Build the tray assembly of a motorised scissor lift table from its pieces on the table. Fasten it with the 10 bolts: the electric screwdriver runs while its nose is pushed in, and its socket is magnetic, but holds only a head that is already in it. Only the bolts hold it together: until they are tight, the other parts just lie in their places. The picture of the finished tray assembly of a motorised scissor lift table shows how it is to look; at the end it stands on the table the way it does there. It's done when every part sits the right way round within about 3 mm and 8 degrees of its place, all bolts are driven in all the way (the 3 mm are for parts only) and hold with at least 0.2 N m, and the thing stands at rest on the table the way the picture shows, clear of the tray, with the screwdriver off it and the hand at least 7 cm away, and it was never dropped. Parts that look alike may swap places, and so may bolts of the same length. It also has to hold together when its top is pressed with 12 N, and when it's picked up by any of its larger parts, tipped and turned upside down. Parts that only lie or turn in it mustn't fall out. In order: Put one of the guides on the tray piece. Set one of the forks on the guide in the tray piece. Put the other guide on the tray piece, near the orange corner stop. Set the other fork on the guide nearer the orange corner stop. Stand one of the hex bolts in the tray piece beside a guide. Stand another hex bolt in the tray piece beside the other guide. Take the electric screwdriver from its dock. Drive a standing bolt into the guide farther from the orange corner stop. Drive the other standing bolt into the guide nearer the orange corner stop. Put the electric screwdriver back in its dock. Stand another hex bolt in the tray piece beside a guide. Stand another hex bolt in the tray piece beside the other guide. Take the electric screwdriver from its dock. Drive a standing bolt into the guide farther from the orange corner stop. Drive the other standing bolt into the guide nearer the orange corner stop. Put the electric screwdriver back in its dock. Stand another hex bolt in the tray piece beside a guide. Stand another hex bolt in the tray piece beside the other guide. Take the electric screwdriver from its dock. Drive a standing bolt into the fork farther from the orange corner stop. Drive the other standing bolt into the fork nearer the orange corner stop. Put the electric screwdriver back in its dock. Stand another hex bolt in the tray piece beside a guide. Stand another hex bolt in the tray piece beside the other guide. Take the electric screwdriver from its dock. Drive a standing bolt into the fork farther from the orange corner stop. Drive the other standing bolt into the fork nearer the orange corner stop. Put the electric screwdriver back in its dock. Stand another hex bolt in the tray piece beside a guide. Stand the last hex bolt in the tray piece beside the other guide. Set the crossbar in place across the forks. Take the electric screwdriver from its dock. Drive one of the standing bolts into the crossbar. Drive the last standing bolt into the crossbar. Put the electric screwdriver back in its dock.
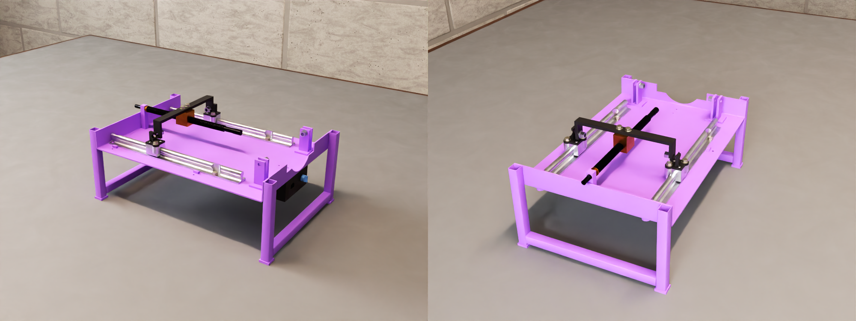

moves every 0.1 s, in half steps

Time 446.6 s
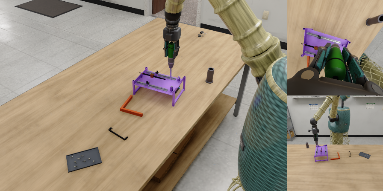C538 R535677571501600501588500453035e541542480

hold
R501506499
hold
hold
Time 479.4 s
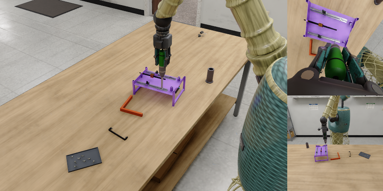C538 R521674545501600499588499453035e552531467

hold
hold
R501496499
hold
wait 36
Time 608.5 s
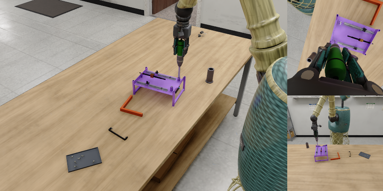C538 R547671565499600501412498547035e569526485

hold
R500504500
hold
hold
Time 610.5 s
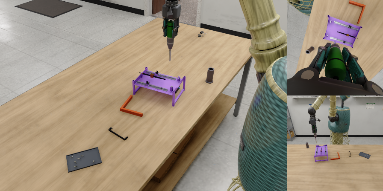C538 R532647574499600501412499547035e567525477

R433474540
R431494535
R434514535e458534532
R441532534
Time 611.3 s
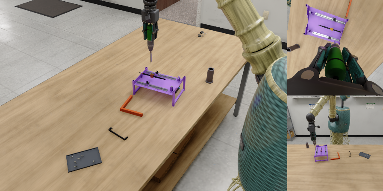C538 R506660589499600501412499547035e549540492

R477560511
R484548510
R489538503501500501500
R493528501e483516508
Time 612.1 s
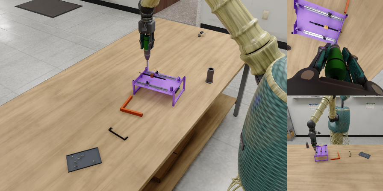C538 R502675591499600502412498547035e542548499

hold
hold
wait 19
R500496500
R501498501
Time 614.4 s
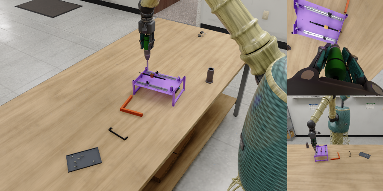C538 R502675591499600502412498547035e542549499

R501500501
R501502499
R500504497
R500504497
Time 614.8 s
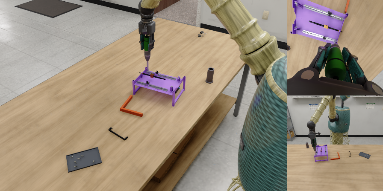C538 R502676591499600502412498547035e542549500

R501506499
R501506499
R500494497
hold
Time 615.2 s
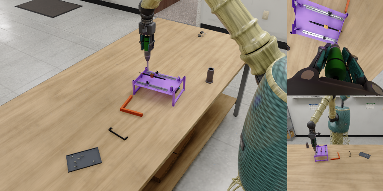C538 R502676591499600502412498547035e542549500

hold
hold
hold
hold
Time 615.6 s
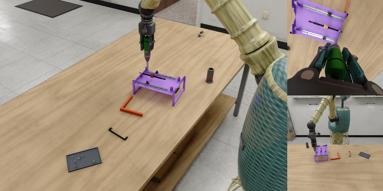C538 R502677591499600502412498547035e542549501

hold
R501496499
hold
hold
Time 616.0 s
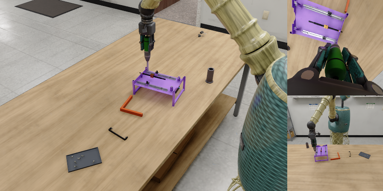C538 R502677591499600502412498547035e543549501

hold
R500500497
R500504497
R501506499
R501508499
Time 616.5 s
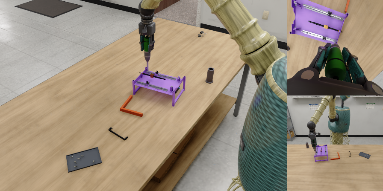C538 R502677591498600502412498547035e542549501

hold
hold
hold
hold
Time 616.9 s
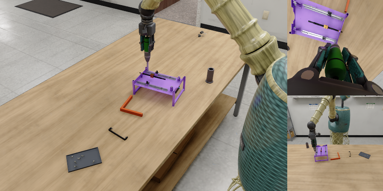C538 R502677591498600502412498547035e542550501

R500506500
hold
R501506499
hold
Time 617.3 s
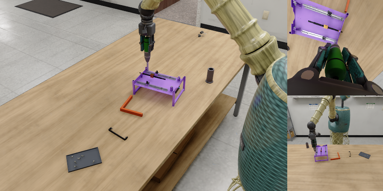C538 R502678591499600502412498547035e542550501

hold
R500506500
hold
hold
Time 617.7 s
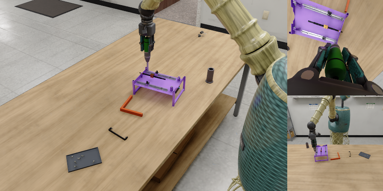C538 R502678591499600502412498547035e542550501

R501506499
hold
hold
hold
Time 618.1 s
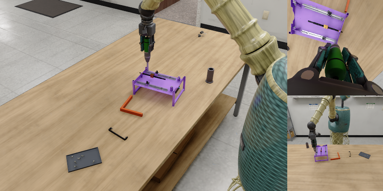C538 R502678591498600502412498547035e542550501

hold
R501506499
hold
hold
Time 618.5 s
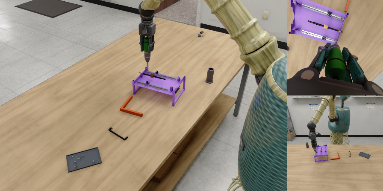C538 R502678591498600502412498547035e542550501

R500506500
R500508500
hold
hold
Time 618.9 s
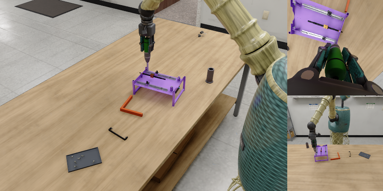C538 R502678591499600502412498547035e542550501

hold
hold
hold
hold
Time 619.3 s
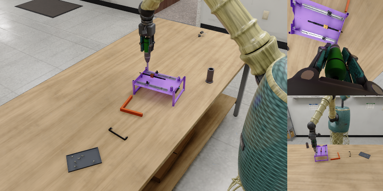C538 R502679591499600502412498547035e542550501

R501506499
hold
hold
hold
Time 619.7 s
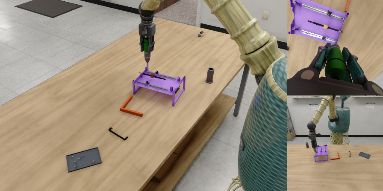C538 R502679591498600502412498547035e542550501

R500508500
hold
R501506499
hold
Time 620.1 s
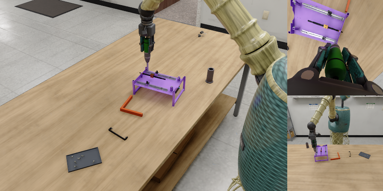C538 R502679591499600502411498546035e542550502

hold
hold
hold
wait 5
Re739480706
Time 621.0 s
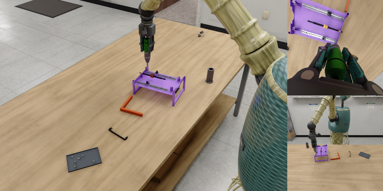C538 R502679591499600502412498547035e542550501

hold
R499506504
hold
hold
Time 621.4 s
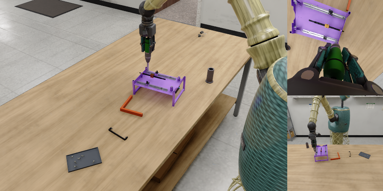C538 R503679592500600502412499547034e571547525

hold
hold
hold
hold
